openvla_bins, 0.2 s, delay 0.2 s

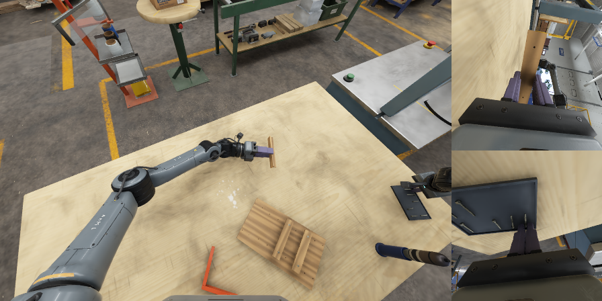R 862 173 686, 41 36 84, -14 -89 44, 6. L 198 11 689, 99 9 10, 13 -43 -89, 28. Base. Head 0 64. Camera 712, 0 -44 -90

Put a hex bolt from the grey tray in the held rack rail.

114 120 117 128 122 114 0 128 128 128 128 128 128 1 128 128 128 128 128
